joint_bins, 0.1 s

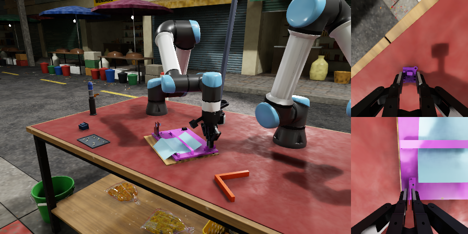R joints 48 34 90 123 88 79, 399 164 56, -3 1 -100, -51 -86 1, 8. L joints -65 13 128 142 90 -14, 370 764 30, 0 0 -100, 78 -62 0, 27. Camera 1262 600 482, -77 -55 -31, -58 81 0

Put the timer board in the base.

127 123 128 123 128 127 27 129 122 129 122 128 129 0
